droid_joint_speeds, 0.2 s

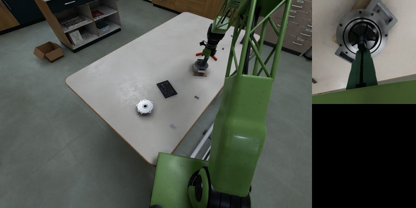R joints 1 45 98 0 38 -57, 898 -16 75, 1 0 -100, 83 -55 1, 2. Torso joints 574. Base. Head 10 55. Camera 11 207 724, 57 10 -82, 17 -98 0

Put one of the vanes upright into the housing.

[0.00, 0.01, -0.02, 0.00, 0.01, 0.00, 1.00, 0.000, 0.000, 0.000, 0.00, 0.00, 0.00]
